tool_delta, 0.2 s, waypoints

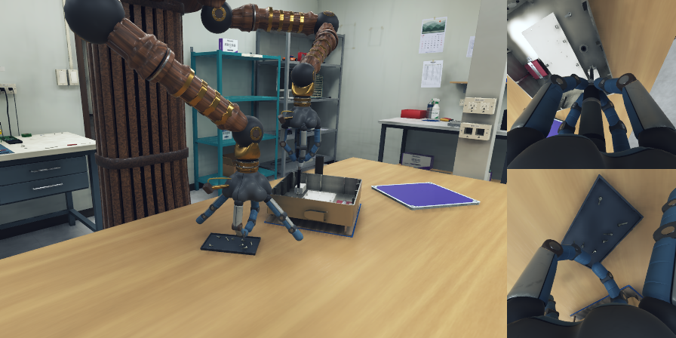R -13 409 877, 0 100 0, 35 0 94, 10, tips 0 -15 163, 145 0 159, 0 15 163, -146 0 157. L 169 262 1200, 1 100 0, -100 1 -1, 22, tips 0 20 178, 20 -2 177, -3 -22 177, -22 3 177. Base. Camera 1198, 0 25 97, 100 -1 0

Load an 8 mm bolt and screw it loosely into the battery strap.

R506500509500500499499t500500500i502500499m500500500r500500500 L500500499500500500485t500476484i467500476m502533477r534499476 B500500500
